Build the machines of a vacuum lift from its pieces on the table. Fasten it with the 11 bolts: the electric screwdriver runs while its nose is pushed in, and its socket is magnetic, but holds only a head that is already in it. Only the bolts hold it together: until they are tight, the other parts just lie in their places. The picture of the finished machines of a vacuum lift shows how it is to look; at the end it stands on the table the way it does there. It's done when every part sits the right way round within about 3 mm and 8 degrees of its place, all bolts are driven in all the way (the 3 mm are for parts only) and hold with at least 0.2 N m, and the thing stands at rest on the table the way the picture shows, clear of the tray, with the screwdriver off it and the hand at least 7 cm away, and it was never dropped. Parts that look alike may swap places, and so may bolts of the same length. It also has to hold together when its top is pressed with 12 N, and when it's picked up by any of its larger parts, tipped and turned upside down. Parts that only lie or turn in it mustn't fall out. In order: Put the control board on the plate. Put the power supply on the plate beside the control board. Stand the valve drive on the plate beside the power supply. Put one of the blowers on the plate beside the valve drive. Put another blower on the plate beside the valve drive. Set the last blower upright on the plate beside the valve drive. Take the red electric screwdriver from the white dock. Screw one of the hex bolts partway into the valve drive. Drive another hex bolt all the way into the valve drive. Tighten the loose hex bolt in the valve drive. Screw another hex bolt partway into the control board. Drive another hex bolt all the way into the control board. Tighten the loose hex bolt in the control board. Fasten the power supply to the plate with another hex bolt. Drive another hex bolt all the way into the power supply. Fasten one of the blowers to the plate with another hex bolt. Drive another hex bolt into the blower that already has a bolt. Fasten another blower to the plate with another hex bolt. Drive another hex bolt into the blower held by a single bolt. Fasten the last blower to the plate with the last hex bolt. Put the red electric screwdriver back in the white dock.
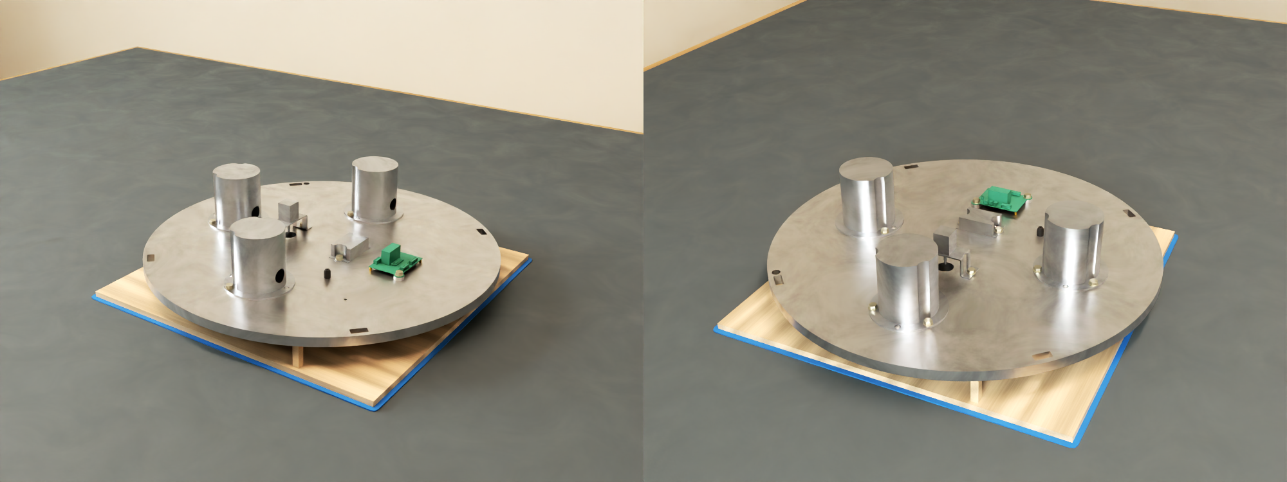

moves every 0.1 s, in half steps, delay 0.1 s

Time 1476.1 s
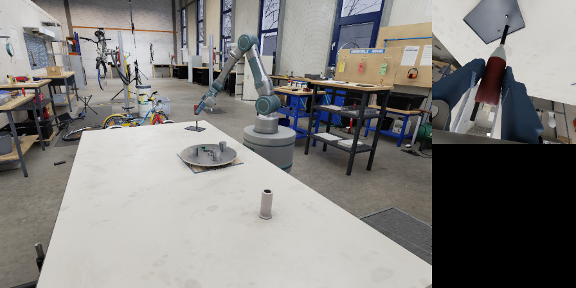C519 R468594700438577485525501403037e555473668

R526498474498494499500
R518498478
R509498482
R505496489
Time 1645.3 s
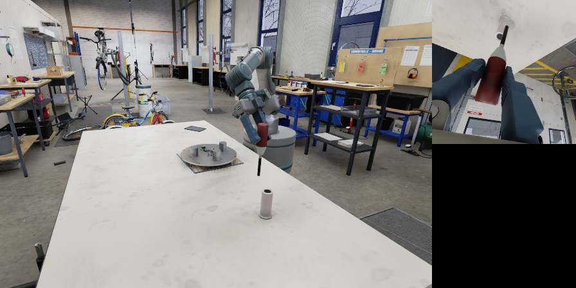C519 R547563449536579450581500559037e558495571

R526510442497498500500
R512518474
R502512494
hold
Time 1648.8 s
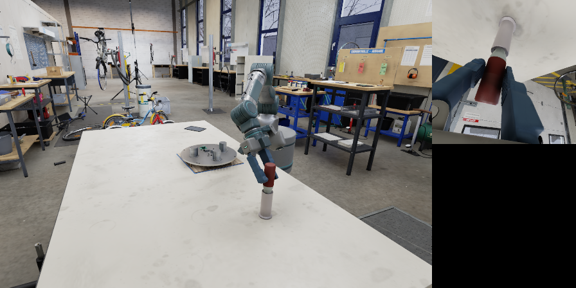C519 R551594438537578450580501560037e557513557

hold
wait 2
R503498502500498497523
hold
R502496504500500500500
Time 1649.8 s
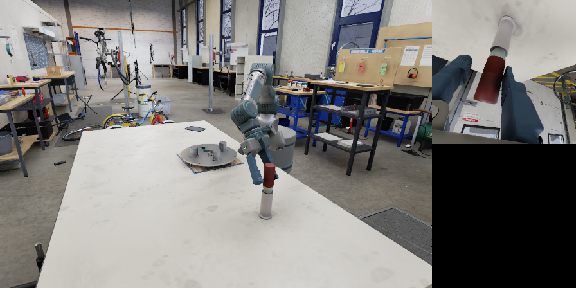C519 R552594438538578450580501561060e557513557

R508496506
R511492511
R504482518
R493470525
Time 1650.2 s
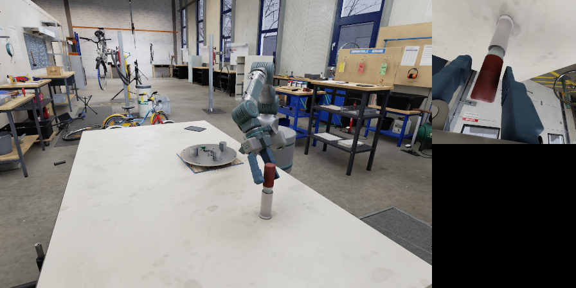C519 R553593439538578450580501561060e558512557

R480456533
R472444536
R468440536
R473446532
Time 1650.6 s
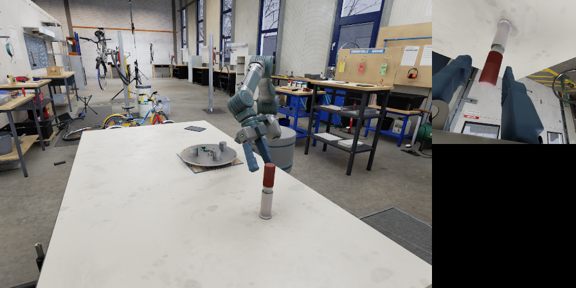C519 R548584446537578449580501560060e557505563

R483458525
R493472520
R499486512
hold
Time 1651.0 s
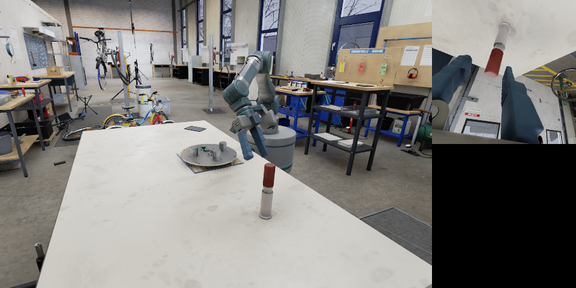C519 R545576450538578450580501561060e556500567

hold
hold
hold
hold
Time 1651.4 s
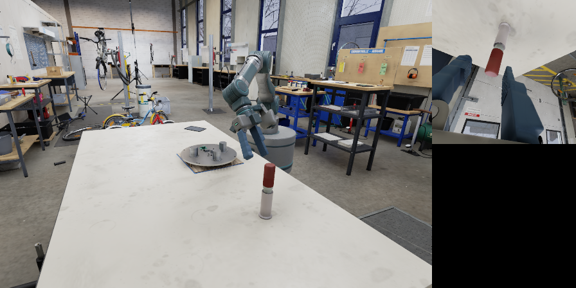C519 R544576450538578450580501561060e556500568

hold
hold
hold
hold
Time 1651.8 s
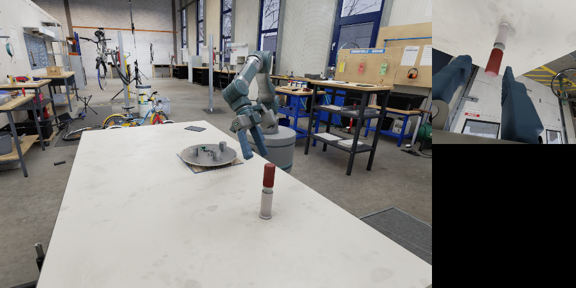C519 R544576450538578450580501561060e556500568

done
